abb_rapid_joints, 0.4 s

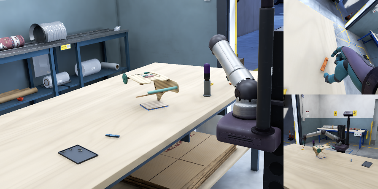R joints 39 60 -35 50 -4 56 65, 395 -612 36, 0 0 -100, -46 -89 0, 44, tips 15 6 119, 15 87 121, 7 44 74, -10 40 66, -21 39 59. Torso joints 497. Base. Camera -509 1482 622, 59 -75 -28, -79 -60 -6
MoveAbsJ [39.5,60.4,-34.8,50.2,-3.6,56.2,65.0], vmax, fine, tool0;
g_MoveTo 44.0;
Set_thumb [15.1,6.4,119.3];
Set_index [14.9,87.1,120.5];
Set_middle [6.6,43.7,73.7];
Set_ring [-9.6,40.4,65.9];
Set_little [-21.2,39.2,59.5];
Set_torso [497.2];
Set_base [0.0,0.0,0.0];

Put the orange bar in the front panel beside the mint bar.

MoveAbsJ [39.9,61.6,-34.6,49.1,-3.4,56.1,65.3], vmax, fine, tool0;
g_MoveTo 44.1;
Set_thumb [15.0,6.3,119.3];
Set_index [15.5,87.2,121.0];
Set_middle [6.6,44.1,73.2];
Set_ring [-9.6,40.4,66.0];
Set_little [-21.1,39.2,59.5];
Set_base [-0.1,0.2,0.0];
